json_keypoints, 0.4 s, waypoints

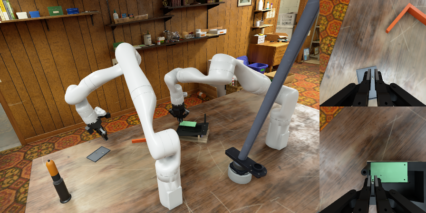R 456 24 95, 18 -19 -97, -73 -69 0, 6. L 530 485 102, 11 -28 -95, -95 -30 -3, 8. Camera -446 567 708, 82 -37 -44, -45 -89 -9
{"right": {"points": [435.3, 46.8, 210.7, 465.7, 33.2, 94.7, 447.0, 15.4, 94.7]}, "left": {"points": [516.8, 518.5, 216.2, 517.1, 480.4, 101.6, 543.8, 488.6, 102.3]}}

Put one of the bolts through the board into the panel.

{"right": {"points": [435.3, 46.8, 210.9, 463.6, 31.3, 94.9, 449.1, 17.5, 94.9]}, "left": {"points": [509.5, 534.3, 180.7, 517.5, 502.6, 64.4, 539.5, 521.5, 64.3]}}
